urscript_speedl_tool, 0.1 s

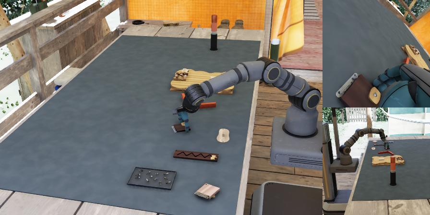R 61 817 1426, 0 100 3, -23 -3 97, 61, tips 13 3 104, 18 76 105, 3 76 105. Base. Camera 831, -2 46 89, 100 4 0

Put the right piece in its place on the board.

speedl(in_tool([-0.002, 0.001, 0.005, 0.00, 0.00, 0.00]), a=5)
rq_move(62)
set_thumb([0.000, 0.000, 0.000])
set_index([0.000, 0.000, 0.000])
set_middle([0.000, 0.000, 0.000])
set_base([0.000, 0.000, 0.00])
